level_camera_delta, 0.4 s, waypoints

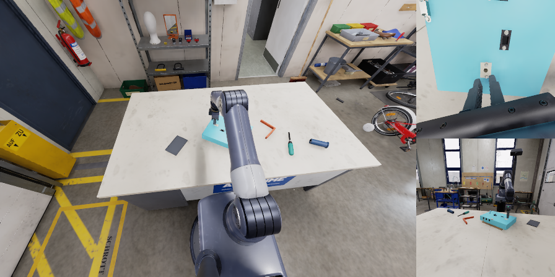R 49 744 692, -2 100 3, -8 3 -100, 16. Base. Head -6 54. Camera 842, 0 81 59, 100 0 0

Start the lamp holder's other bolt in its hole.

R502508501496485497500
